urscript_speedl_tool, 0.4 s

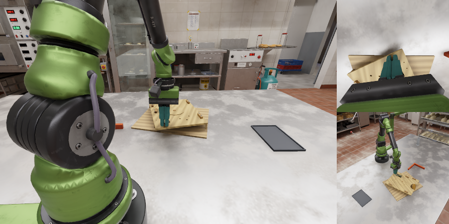R -16 264 481, -1 100 -5, -100 0 7, 5. Camera 314, -1 43 90, 100 1 0

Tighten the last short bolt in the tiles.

speedl(in_tool([-0.002, 0.004, 0.001, -0.04, -0.01, 0.69]), a=5)
rq_move(238)
